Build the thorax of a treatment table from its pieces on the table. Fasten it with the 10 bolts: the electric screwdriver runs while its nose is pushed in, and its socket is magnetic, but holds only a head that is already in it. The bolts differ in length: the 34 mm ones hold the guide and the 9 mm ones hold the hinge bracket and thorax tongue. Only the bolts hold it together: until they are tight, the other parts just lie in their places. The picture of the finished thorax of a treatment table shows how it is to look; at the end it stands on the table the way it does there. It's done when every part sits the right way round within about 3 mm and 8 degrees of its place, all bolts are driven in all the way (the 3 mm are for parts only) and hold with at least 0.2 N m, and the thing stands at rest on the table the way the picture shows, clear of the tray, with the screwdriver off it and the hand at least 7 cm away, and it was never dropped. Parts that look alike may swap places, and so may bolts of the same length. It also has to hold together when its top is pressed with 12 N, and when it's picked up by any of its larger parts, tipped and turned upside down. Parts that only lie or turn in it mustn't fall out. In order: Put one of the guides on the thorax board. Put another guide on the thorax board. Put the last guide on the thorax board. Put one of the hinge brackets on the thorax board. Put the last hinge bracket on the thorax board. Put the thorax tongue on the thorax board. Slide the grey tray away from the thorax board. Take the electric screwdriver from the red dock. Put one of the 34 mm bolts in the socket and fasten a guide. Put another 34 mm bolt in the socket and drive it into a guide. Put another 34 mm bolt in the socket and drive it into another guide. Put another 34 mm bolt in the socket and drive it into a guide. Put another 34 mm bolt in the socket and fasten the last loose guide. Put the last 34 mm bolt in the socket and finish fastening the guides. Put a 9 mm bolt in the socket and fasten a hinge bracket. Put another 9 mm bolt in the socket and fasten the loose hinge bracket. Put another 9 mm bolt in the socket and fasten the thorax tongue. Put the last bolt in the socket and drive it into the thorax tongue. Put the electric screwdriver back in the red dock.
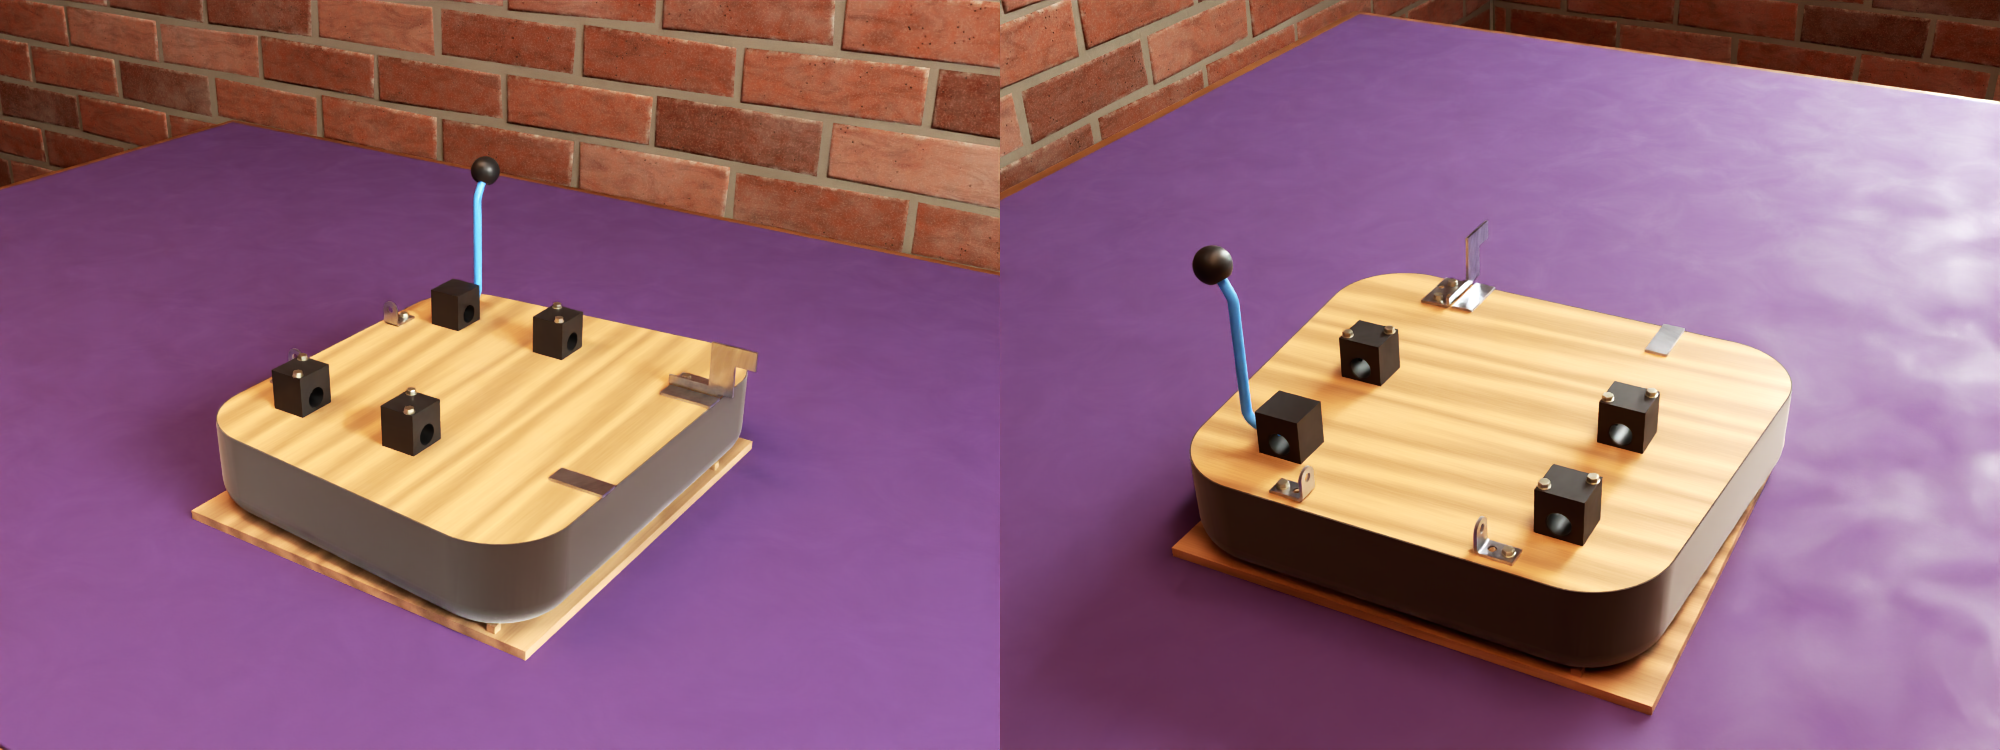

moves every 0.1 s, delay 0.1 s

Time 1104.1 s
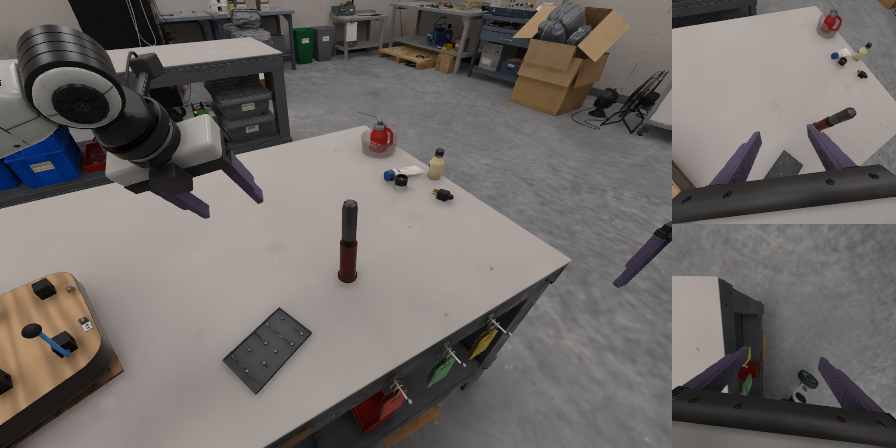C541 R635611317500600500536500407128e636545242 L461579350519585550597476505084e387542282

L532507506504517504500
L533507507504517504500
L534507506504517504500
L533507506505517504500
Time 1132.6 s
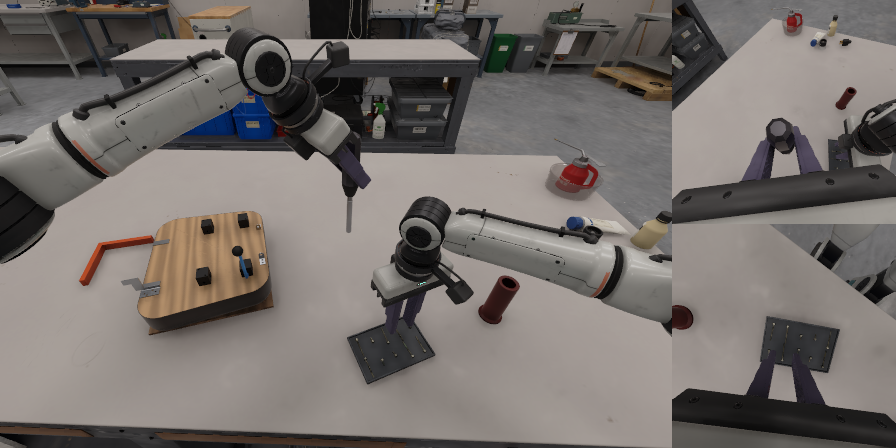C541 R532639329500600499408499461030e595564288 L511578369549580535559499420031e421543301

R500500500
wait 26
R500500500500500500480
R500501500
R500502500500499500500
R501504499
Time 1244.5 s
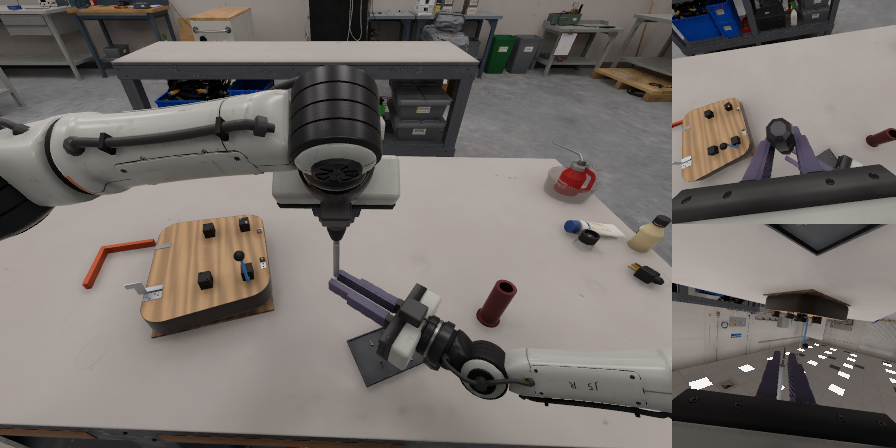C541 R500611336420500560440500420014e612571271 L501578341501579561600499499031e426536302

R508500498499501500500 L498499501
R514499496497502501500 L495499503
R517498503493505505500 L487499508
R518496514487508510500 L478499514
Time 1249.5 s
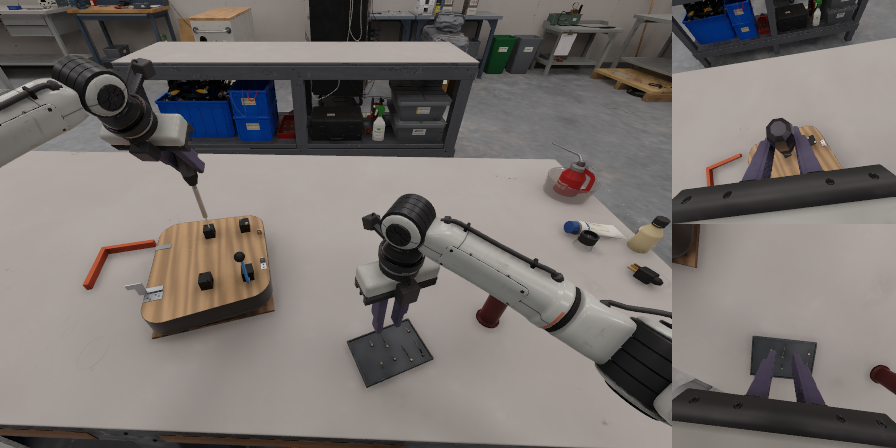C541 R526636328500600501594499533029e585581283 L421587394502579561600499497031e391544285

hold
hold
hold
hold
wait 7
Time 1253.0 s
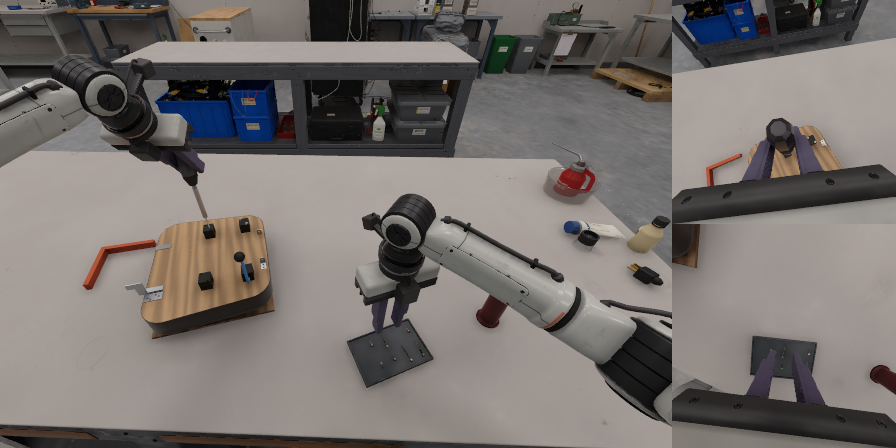C541 R526636328500600501594499533029e585581283 L421587394502579561600499497031e390544285

hold
hold
hold
hold
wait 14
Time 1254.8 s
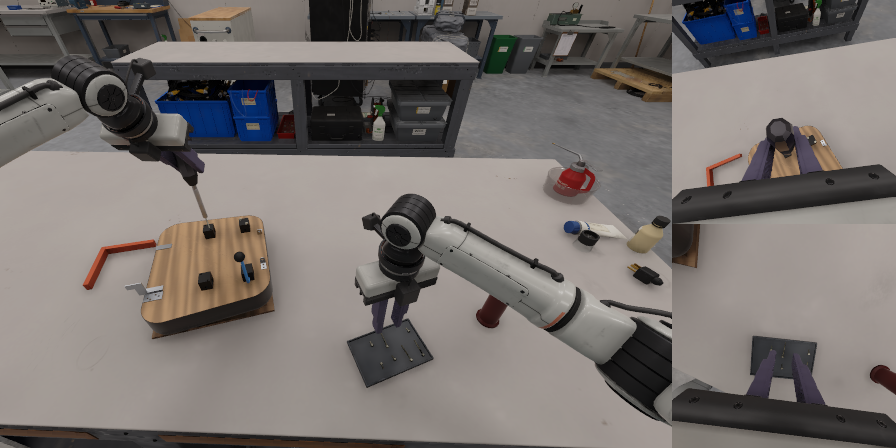C541 R526636328500600501594499533029e585581283 L421587394502579561600499497031e390544285

hold
hold
hold
hold
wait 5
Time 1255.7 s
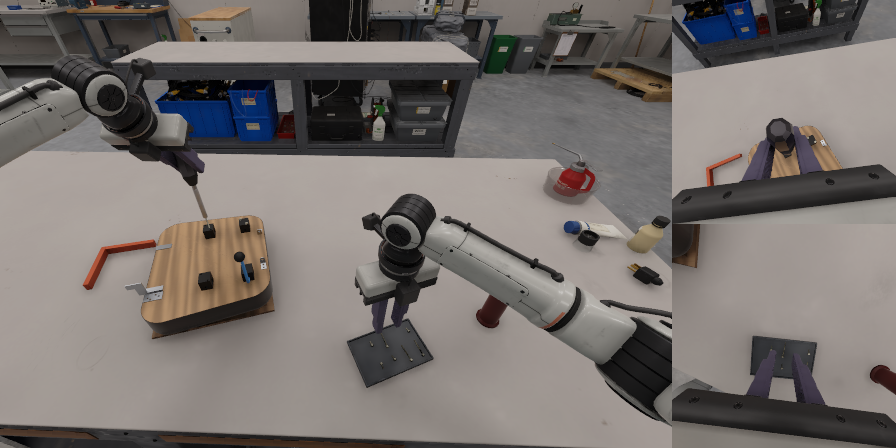C541 R526636328500600501594499533029e585581283 L421587394502579561600499497031e390544285

L501500499
R500501499 L501502499
R500504499 L501504499
R501507500 L501503500
R501510500 L501502501
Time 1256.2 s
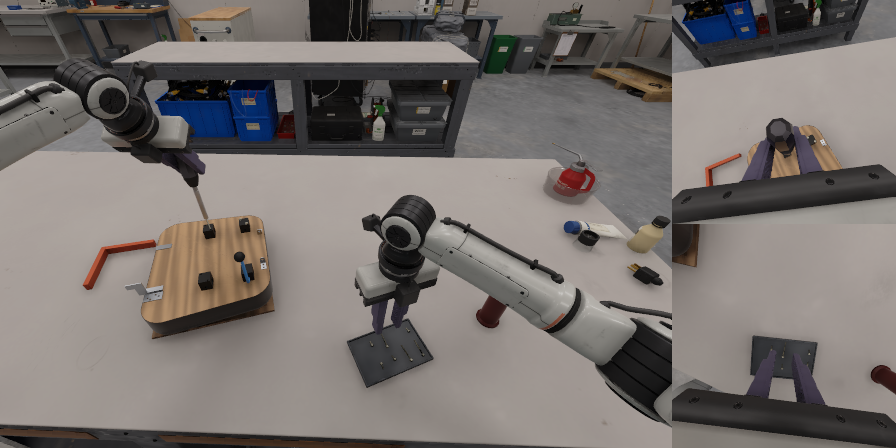C541 R526637328500600501594499533029e585582283 L422589394502579561600499497031e391545285

R500511499
R500511498 L500501500
R500510499 L500501500
R500507500 L500501500
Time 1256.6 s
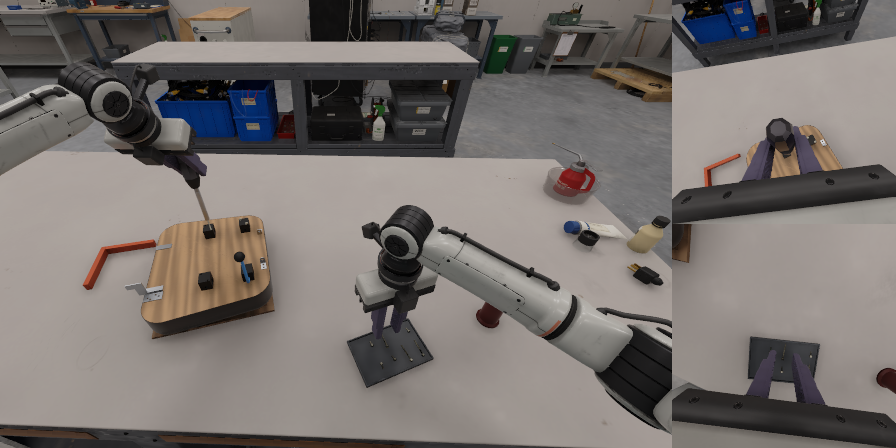C541 R526642327500600501594499533029e585584282 L422590394502580561600499497031e391545285

R500503500 L500502500
R500501500 L500502500
L501501500
L501500500
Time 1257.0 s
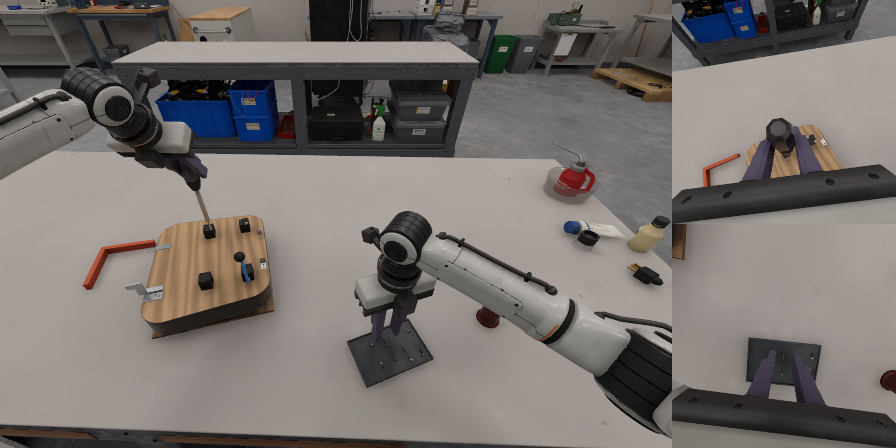C541 R526643327500600501594499533029e585584282 L422591394502580561600499497031e391546285

hold
hold
hold
hold
hold
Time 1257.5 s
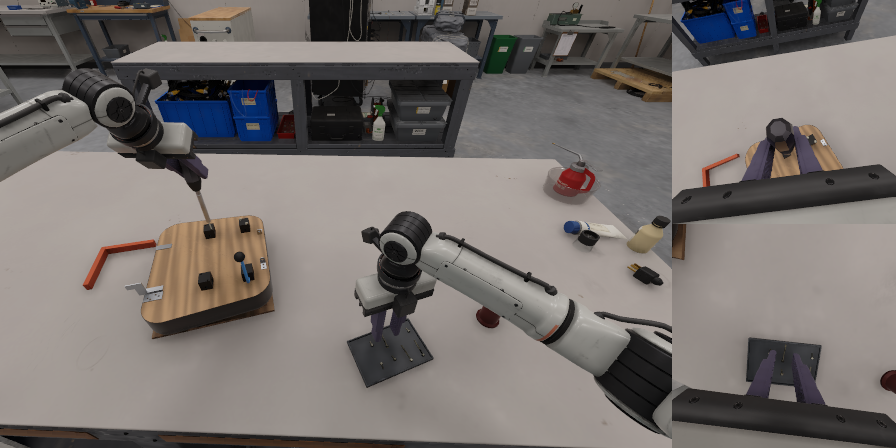C541 R526643327500600501594499533029e585584281 L422591395502580561600499497031e391546285

hold
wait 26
R500500500500500500480 L500500499
R500501499 L499504499
L499508499
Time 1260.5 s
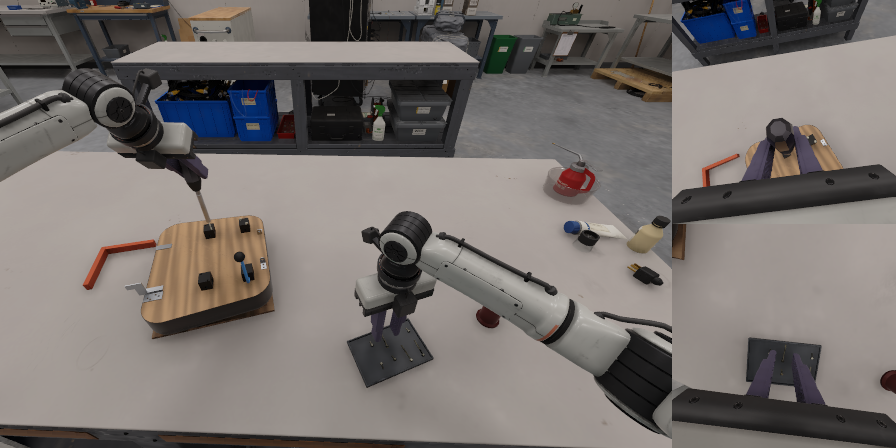C541 R526643327500600501594499533029e585584281 L422591394502579561600499497031e391546285

R501503500500501500500 L499510499
R501506500500502500500 L500509500
R501507500500503500500 L500506500
R500507500500503500500 L500505499
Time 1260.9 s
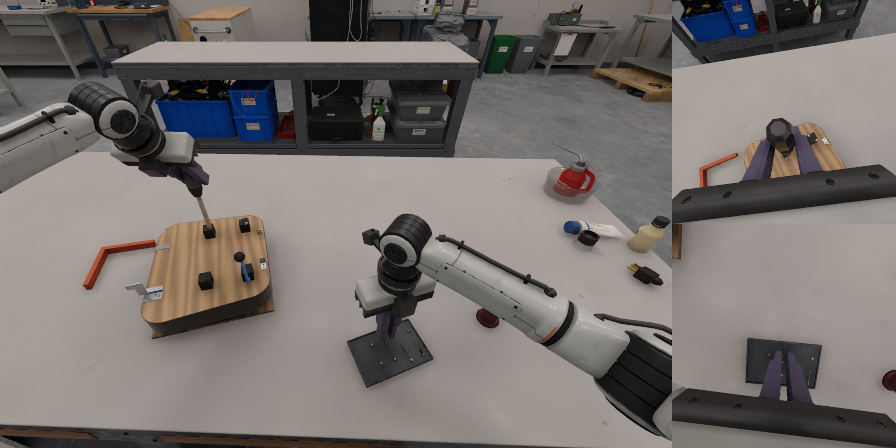C541 R526645327500600501595499531009e585585281 L422596395502579561600499497031e391548285

R500506500 L500507499
R500506500500501500500 L501508500
R500506500 L501507500
R500505500 L500507499
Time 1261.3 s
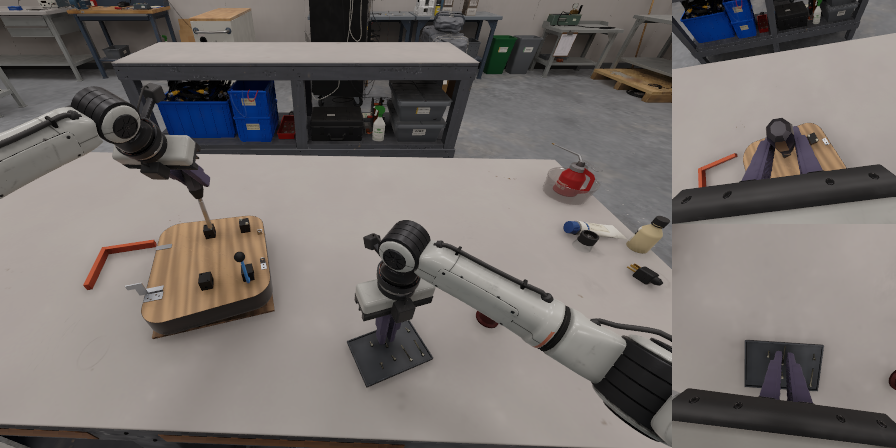C541 R527648327500600501596499529009e584586280 L422596395502579561600499497031e391548285

R499504500
R499504500
hold
R500502500 L500507500
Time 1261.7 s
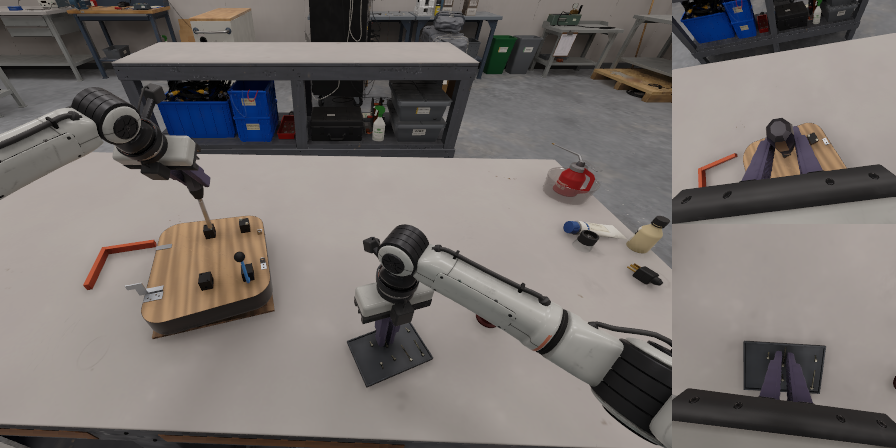C541 R526650327500600501596499529009e584586280 L422596395502579561600499497031e390548285

L500508500
L500508499
hold
R500500501500500500491
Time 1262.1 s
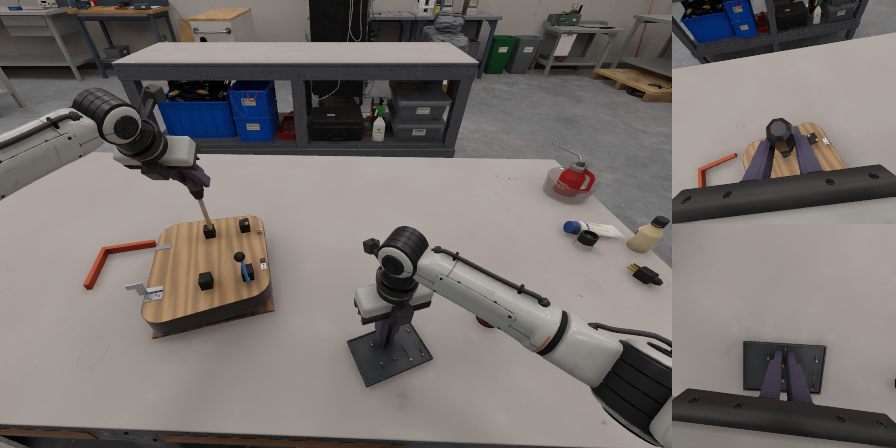C541 R526650327500600501596500529009e584587280 L422596395502579561600499497031e390548285

hold
hold
hold
hold
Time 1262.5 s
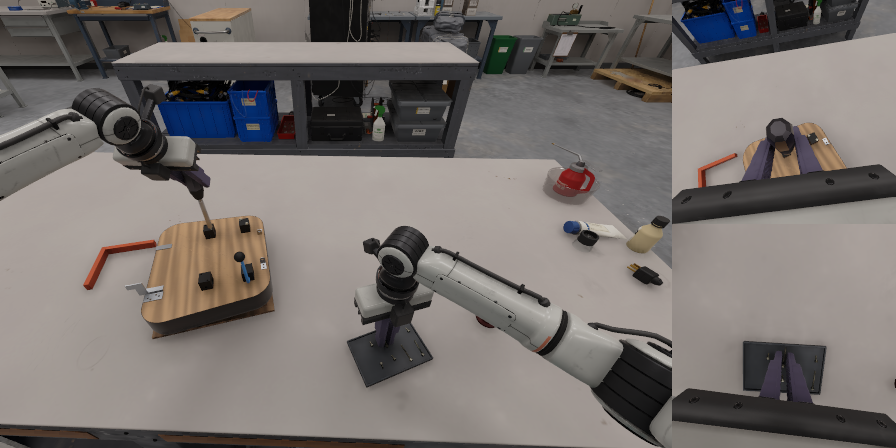C541 R526650327500600501596500529003e584587280 L422596395502579561600499497031e390548285

R500500500
hold
hold
hold
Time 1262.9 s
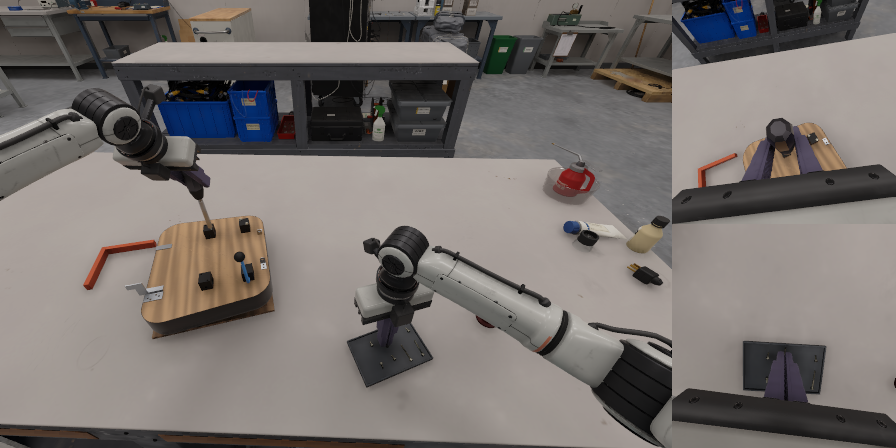C541 R526650327500600501596499529002e584587280 L422596395502579561600499497031e390548285

hold
hold
hold
hold
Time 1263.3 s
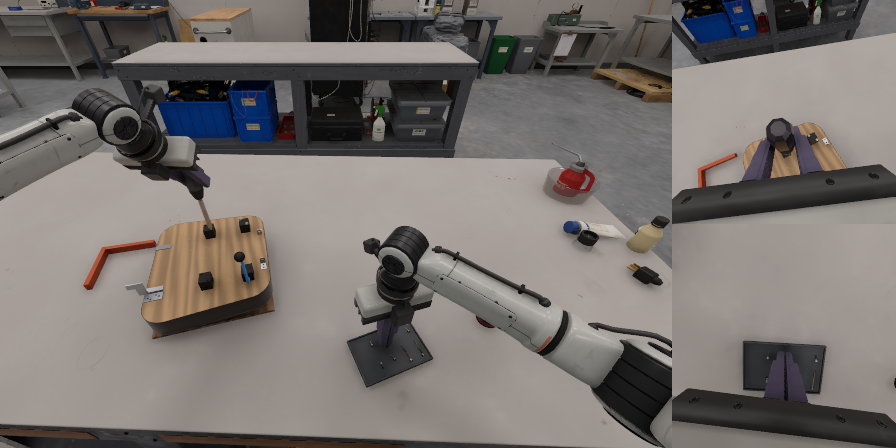C541 R526650327500600501596499529002e584587280 L422596395502579561600499497031e390548285

hold
hold
hold
hold
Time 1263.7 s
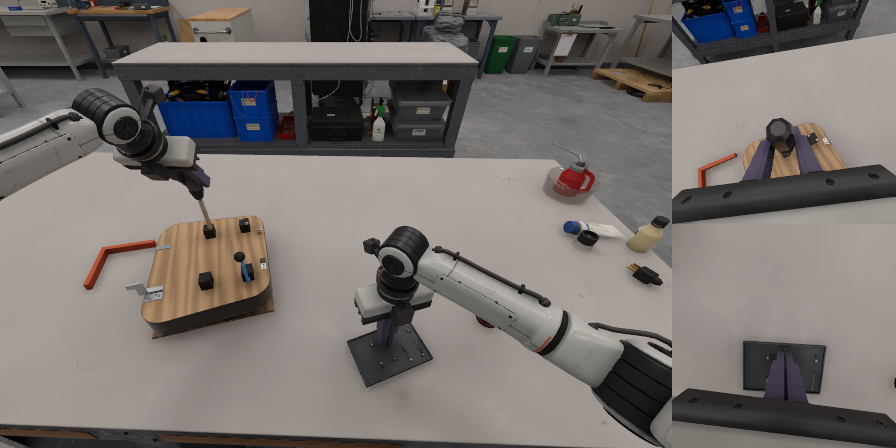C541 R526650327500600501596500529002e584587280 L422596395502579561600499497031e390548285

hold
hold
hold
hold
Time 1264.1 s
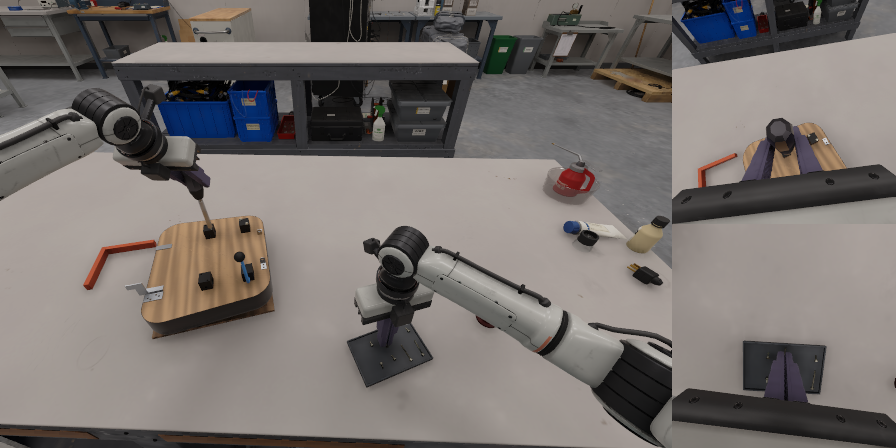C541 R526650327500600501596500529002e584587280 L422596395502579561600499497031e390548285

hold
hold
hold
hold
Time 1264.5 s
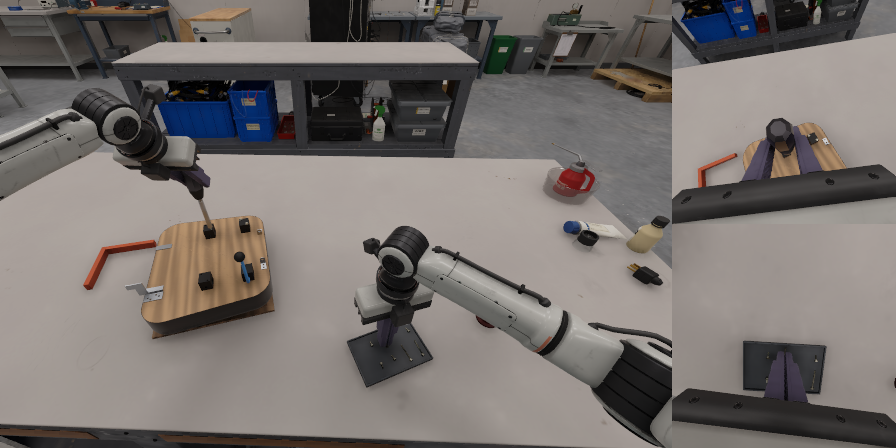C541 R526650327500600501596500529002e584587280 L422596395502579561600499497031e390548285

L500507500
L500503500
L501500499
L501499499
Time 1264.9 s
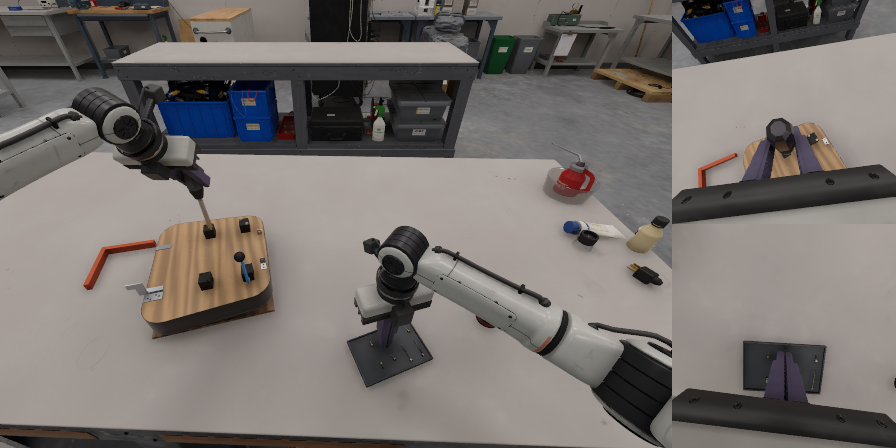C541 R526650327500600501596500529002e584587280 L422596395502579561600499497031e390548285

L500499500
L500498500
hold
L500498500
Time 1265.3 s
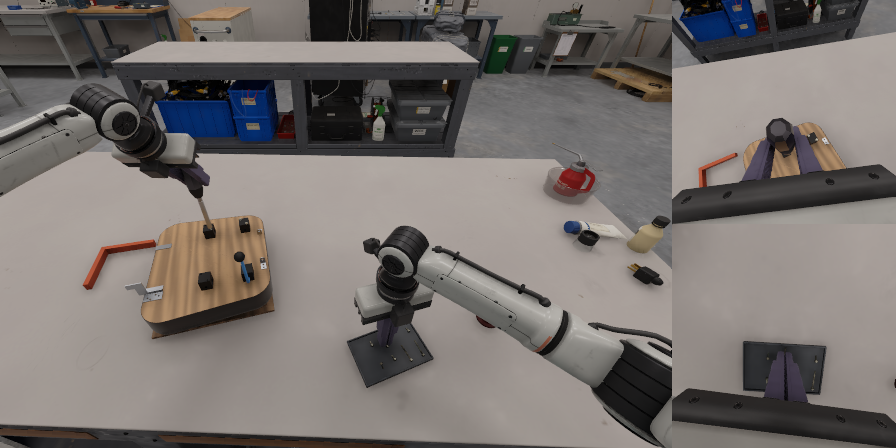C541 R526650327500600501596499529002e584587280 L422595394502580561600499497031e391548285

hold
hold
L500499499
hold
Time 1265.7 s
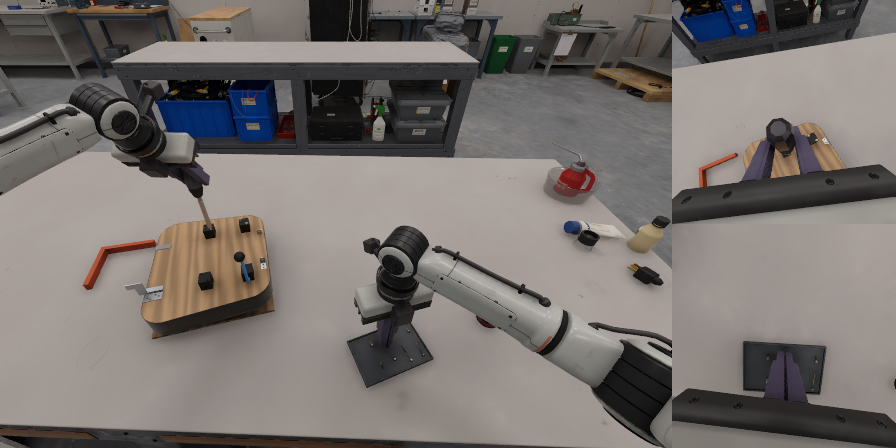C541 R526650327500600501596500529002e584587280 L422595394502580561600499497031e391548285

L499499499
L500499499
L501499498
hold
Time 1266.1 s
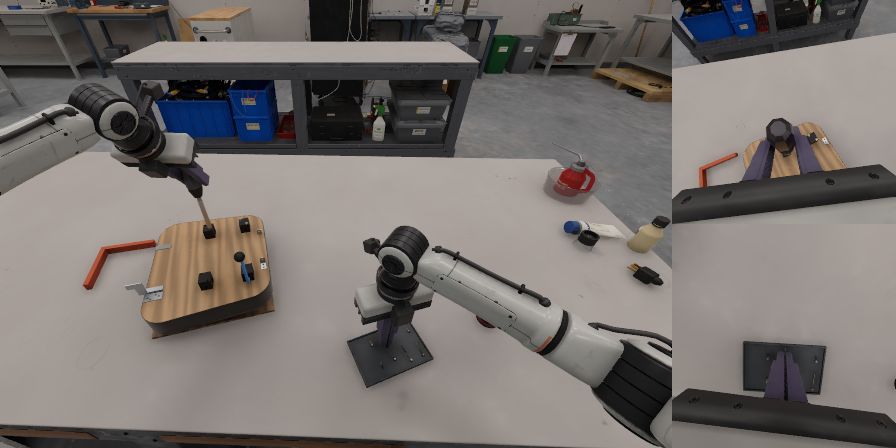C541 R526650327500600501596499529002e584587280 L422595394502579561600499497031e390548284

hold
L500499501
hold
L501499501
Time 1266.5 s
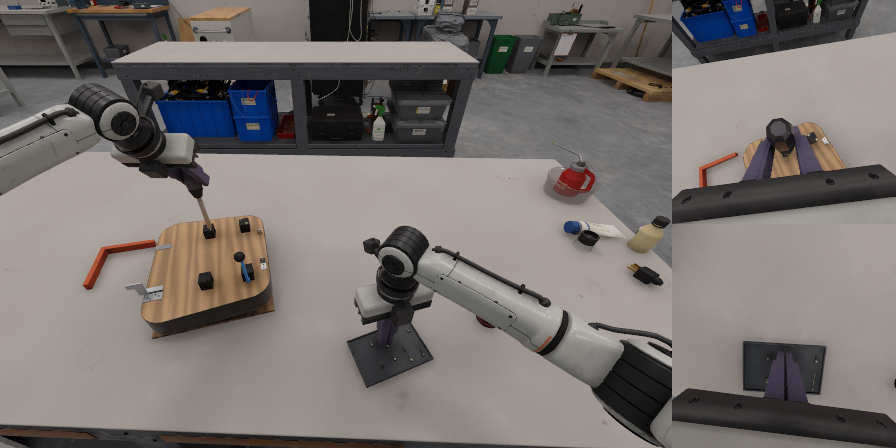C541 R526650327500600501596499529002e584587280 L422595394502580561600499497031e390548284

hold
L500499500
hold
hold
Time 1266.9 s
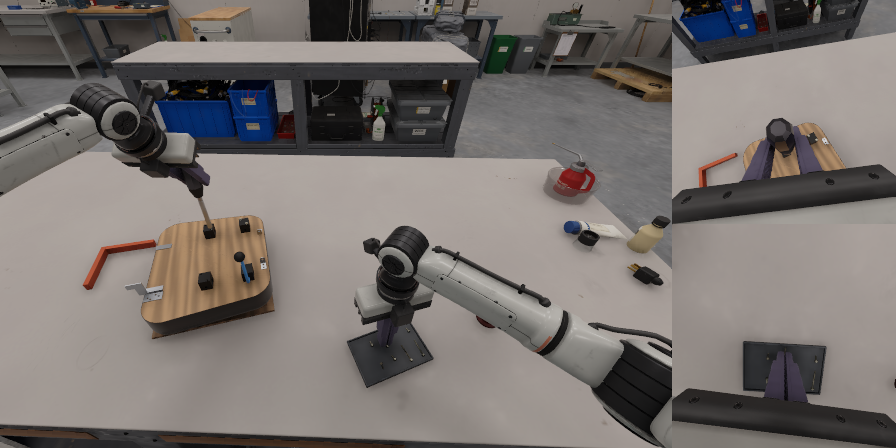C541 R526650327500600501596499529002e584587280 L422595394502580561600499497031e391548285

L500499499
L500502499
L500504499
L500506499
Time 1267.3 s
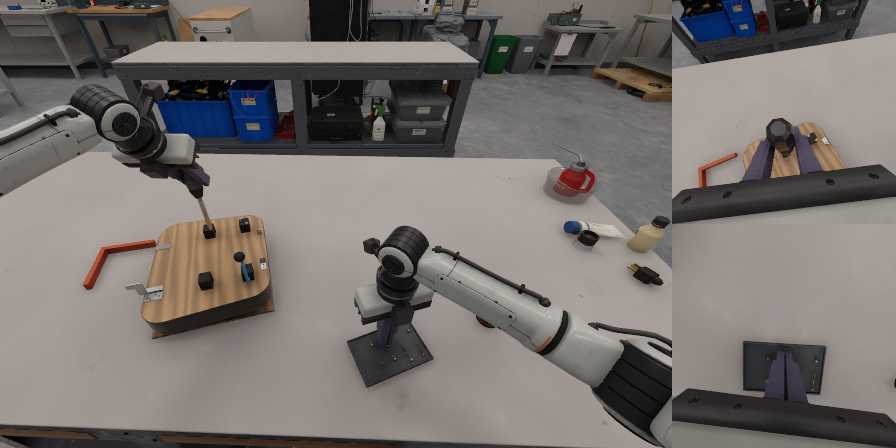C541 R526650327500600501596500529002e584587280 L422596394502579561600499497031e390548285

L500508499
L500508499
hold
hold
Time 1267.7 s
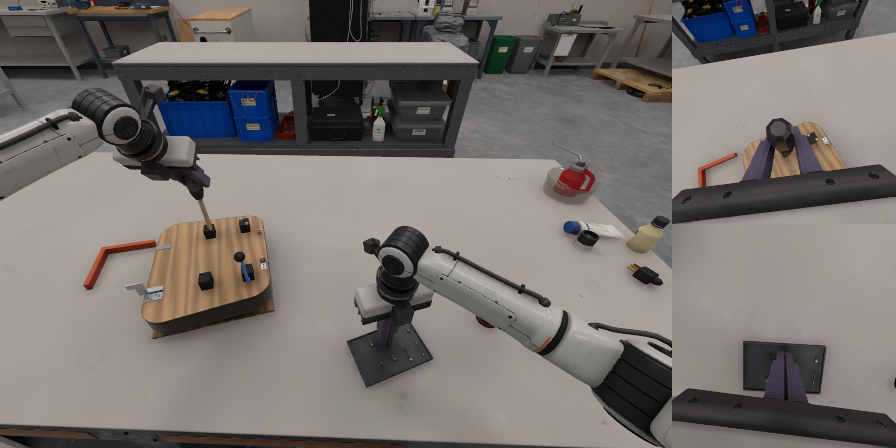C541 R526650327500600501596500529002e584587280 L422596394502579561600500497031e390549285

hold
hold
hold
hold
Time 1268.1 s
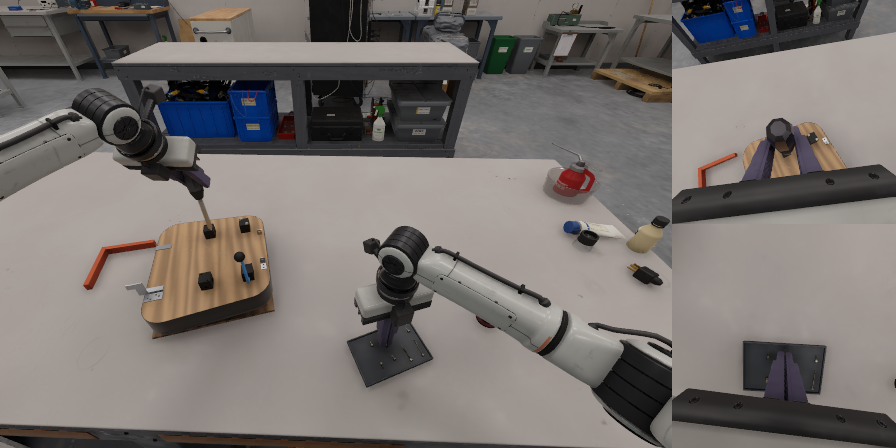C541 R526650327500600501596500529002e584587280 L422596394502579561600500497031e390549285

hold
hold
hold
hold
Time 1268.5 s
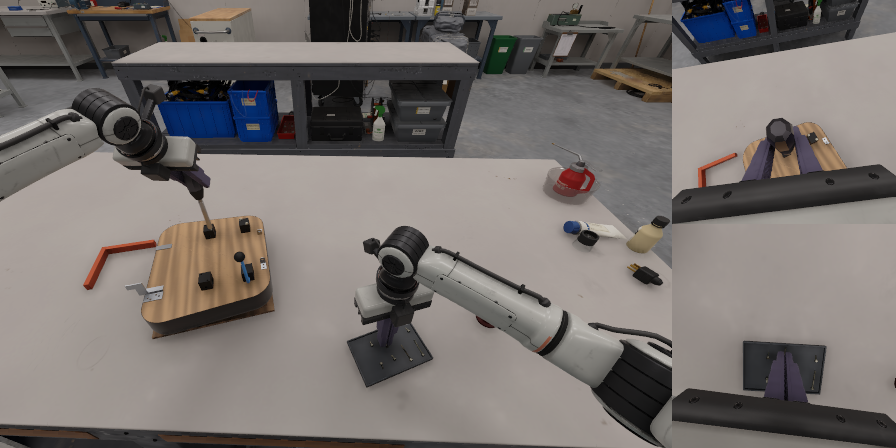C541 R526650327500600501596500529002e584587280 L422597394502579561600500497031e390549285

hold
hold
hold
hold
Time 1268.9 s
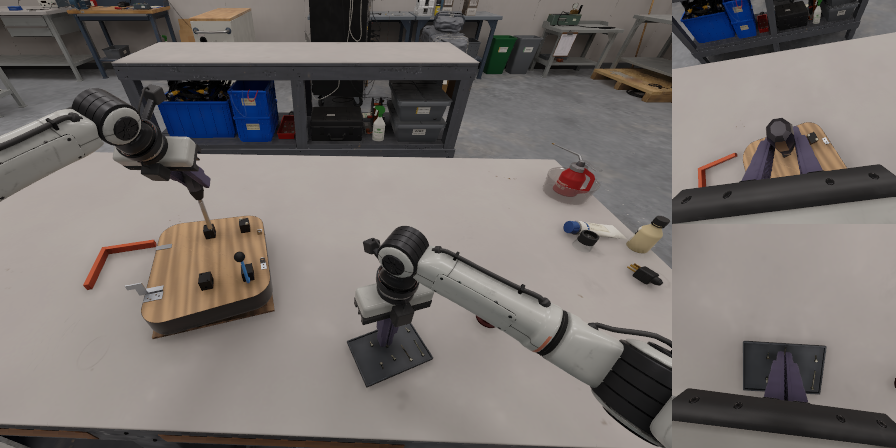C541 R526650327500600501596500529002e584587280 L422597394502579561600500497031e390549285

hold
hold
hold
hold
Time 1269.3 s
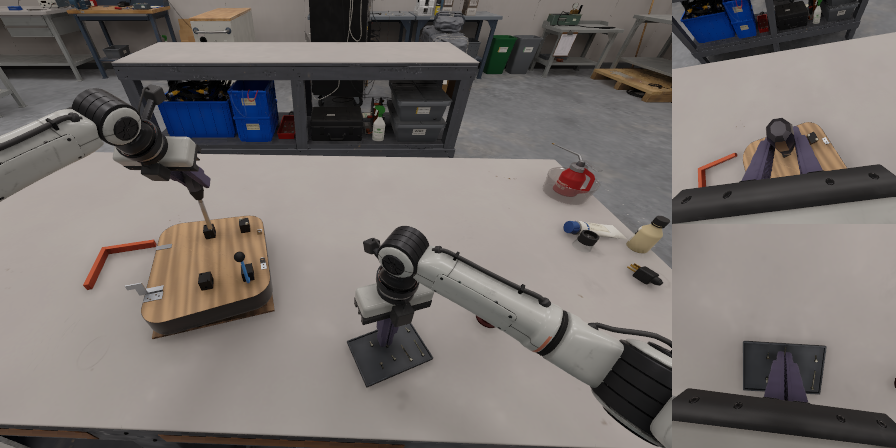C541 R526650327500600501596500529002e584587280 L422597394502579561600500497031e390549285

hold
hold
hold
hold
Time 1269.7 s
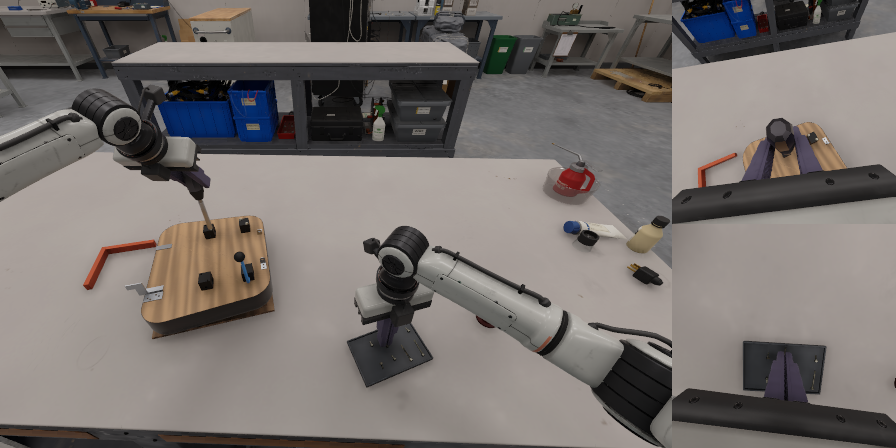C541 R526650327500600501596500529002e584587280 L422597394502579561600500497031e390549285

hold
hold
hold
hold
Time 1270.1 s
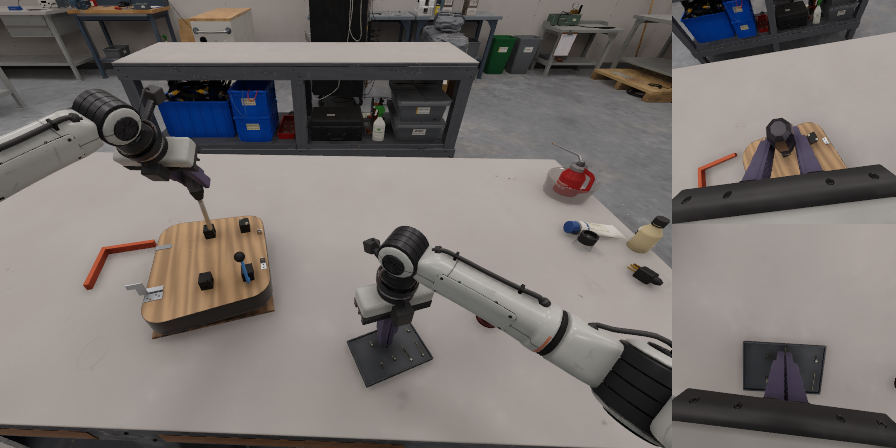C541 R526650327500600501596500529002e584587280 L422597394502579561600500497031e390549285

hold
R500499501
R500495501 L500506500
R499489500
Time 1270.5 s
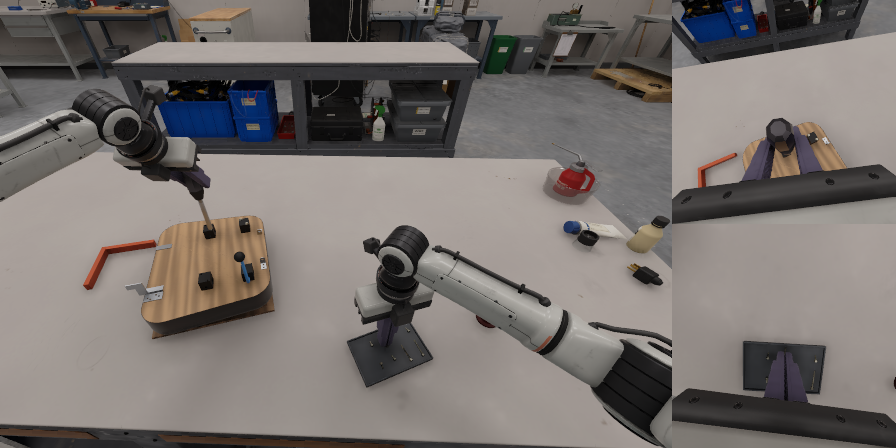C541 R526649327500600501596500529002e584586280 L422597394502579561600499497031e390549285

R499484500
R499479500500502501500 L500506500
R499478501501504502500
R497483502502508504500
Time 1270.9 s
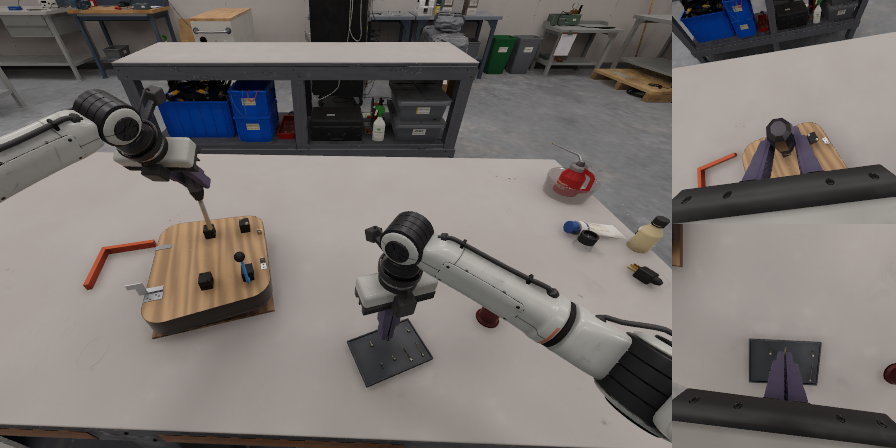C541 R526640327499600502597501526002e586584281 L422597394502579561600499497031e390549285

R496490503503512506500 L500506500
R495494503504514508500
R493496504504514509500
R494497504504514509500 L501505500
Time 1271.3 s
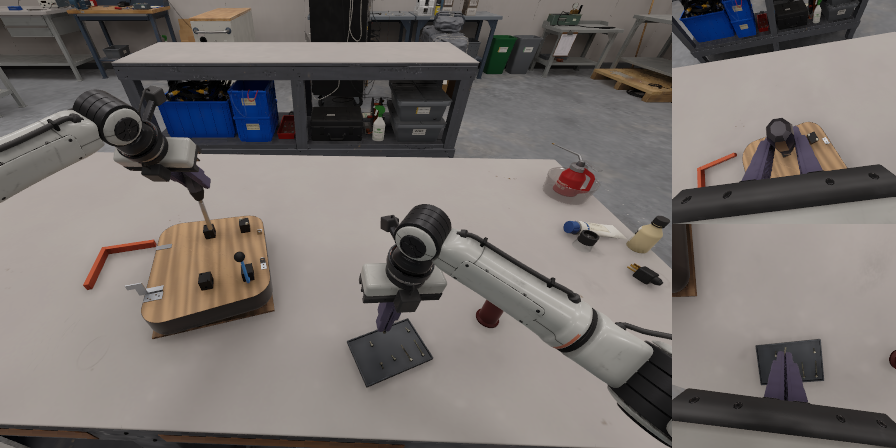C541 R523637328488599509599511506002e589587278 L422597394502579561600499497031e390549285

R494497504504515509500
R494496503503515510500 L500505500
R495496503502515510500
R494496503502515510500
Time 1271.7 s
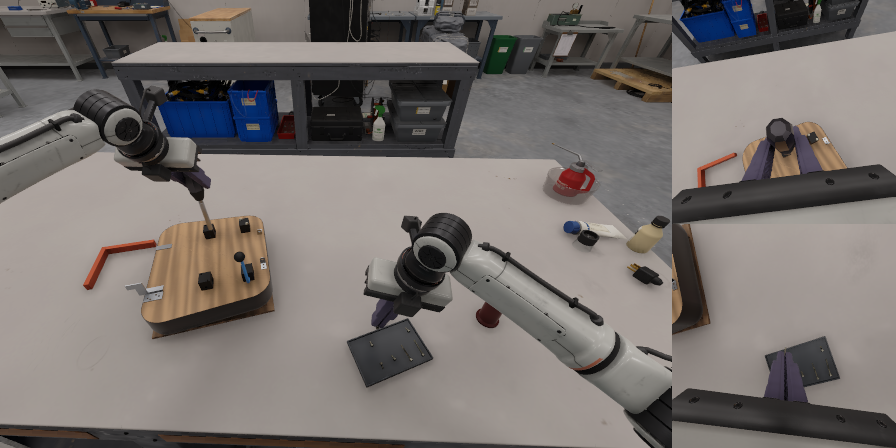C541 R521635330477596518595526484002e592591272 L422597394502579561600500497031e390549285

R493496503502514511500
R494495503502514511500 L500506500
R494495502501514511500e507509488
R493495502500513512500 Le500499500
